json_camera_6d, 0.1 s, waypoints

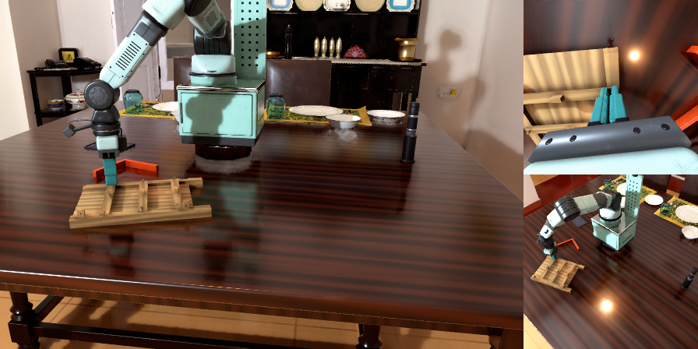R -392 13 1139, -2 94 33, -33 -32 89, 6. Camera 429, 1 -94 -33
{"arm": {"position": [-0.392, 0.013, 1.139], "rotation": [-0.944, 0.095, -0.317, -0.331, -0.321, 0.887], "gripper": 0.006}}

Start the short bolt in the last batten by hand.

{"arm": {"position": [-0.393, 0.013, 1.139], "rotation": [-0.939, 0.100, -0.329, -0.344, -0.324, 0.882], "gripper": 0.020}}
